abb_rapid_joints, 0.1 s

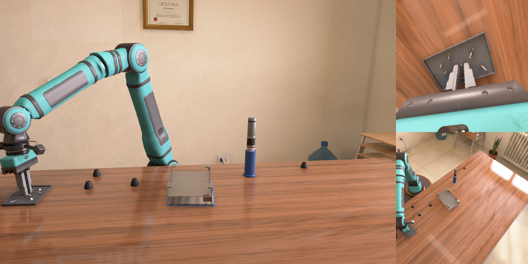R joints 69 16 99 6 67 60, 339 -657 21, 7 8 -99, 76 -65 0, 12. Base. Camera 1427 -802 418, -78 58 -21, 59 80 2
MoveAbsJ [68.8,16.0,99.3,6.0,67.2,59.6], vmax, fine, tool0;
g_MoveTo 11.6;
Set_base [0.0,0.0,0.0];

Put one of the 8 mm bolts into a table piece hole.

MoveAbsJ [68.8,16.2,99.4,5.8,67.0,59.9], vmax, fine, tool0;
Set_base [0.0,0.2,0.0];
